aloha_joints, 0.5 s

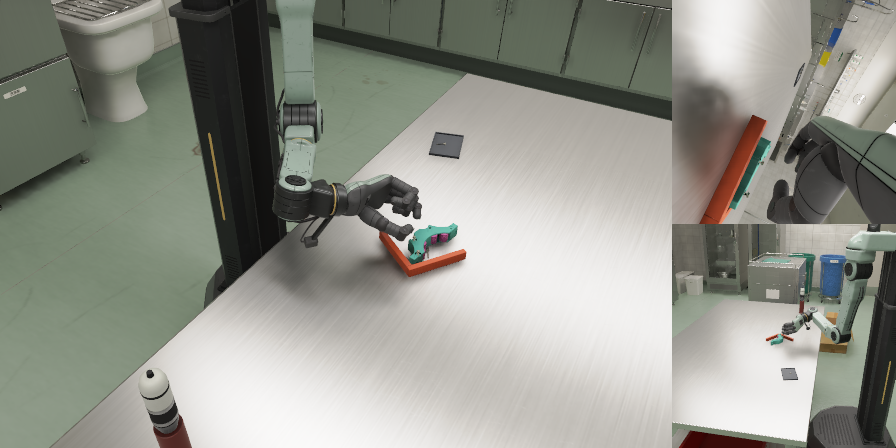R joints 65 6 94 79 -106 -161, 471 -261 831, 95 1 -30, -1 100 1, 16, tips 22 32 129, 23 81 131, 8 53 89, -13 48 80. Torso joints 576. Base. Camera 694 -1130 1542, -33 71 -63, 91 41 -1
[1.139, 0.113, 1.642, 1.378, -1.846, -2.817, 0.14, 0.022, 0.032, 0.129, 0.023, 0.081, 0.131, 0.008, 0.053, 0.089, -0.013, 0.048, 0.080, 0.576, 0.000, 0.000, 0.000]

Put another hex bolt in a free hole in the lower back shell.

[1.139, 0.115, 1.681, 1.389, -1.854, -2.777, 0.14, 0.022, 0.031, 0.129, 0.023, 0.081, 0.131, 0.008, 0.053, 0.089, -0.013, 0.048, 0.080, 0.634, 0.000, 0.000, 0.000]
